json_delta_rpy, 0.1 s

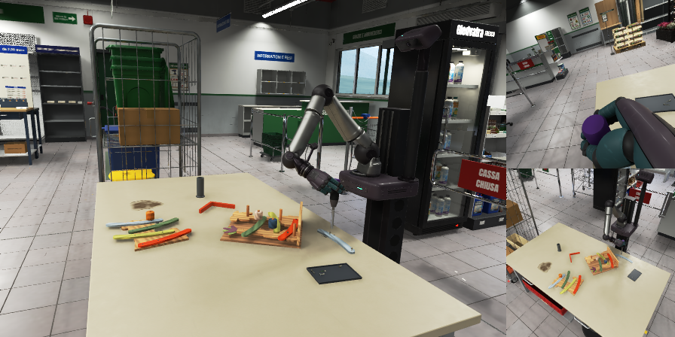R 349 196 193, -78 27 -57, 27 96 7, 0, tips 17 42 123, 23 56 124, 6 57 124, -10 43 56, -22 42 51. Base. Camera 1208 1304 573, -39 -90 -22, -92 39 3

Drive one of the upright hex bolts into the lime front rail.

{"arm": {"position": {"x": -1.6, "y": 1.0, "z": 4.2}}}
